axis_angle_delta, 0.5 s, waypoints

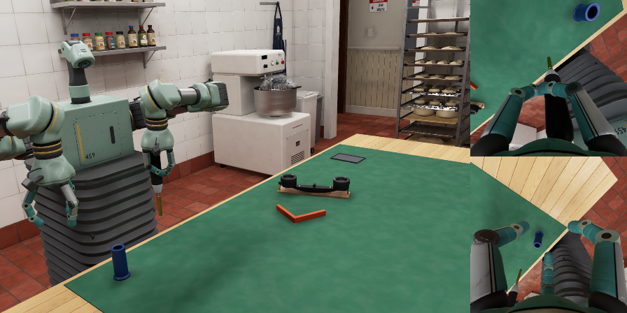R 451 -334 267, 0 0 -100, -100 -9 0, 70, tips 0 -43 145, 37 21 145, -37 21 146. L 416 -10 262, -12 2 -99, -21 -98 1, 32, tips 0 -10 136, -8 -18 141, -41 3 143. Base. Camera 1344 -731 671, -63 72 -30, 76 65 -5

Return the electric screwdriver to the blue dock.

right position: 0.0 0.0 0.0; rotation: -0.84 -0.54 0.08 0.1; gripper: 6.9; thumb: 0.0 0.0 0.0; index: 0.0 0.0 0.0; middle: 0.0 0.0 0.0
left position: 0.0 0.0 0.1; rotation: 0.60 0.79 0.07 0.1; gripper: 1.7; thumb: 0.0 -0.7 -0.6; index: -1.8 3.3 -2.7; middle: 4.4 -0.2 -1.6
base: -0.4 -11.7 -0.3
